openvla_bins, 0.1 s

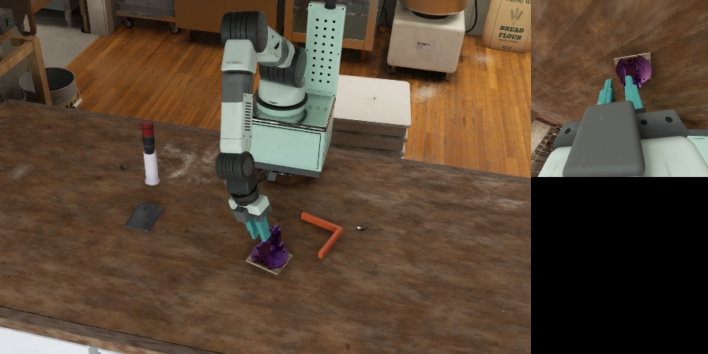R -13 147 1644, 27 78 56, -79 -16 59, 22. Camera 1228, 3 -80 -59

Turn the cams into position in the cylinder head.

132 129 126 142 114 140 61
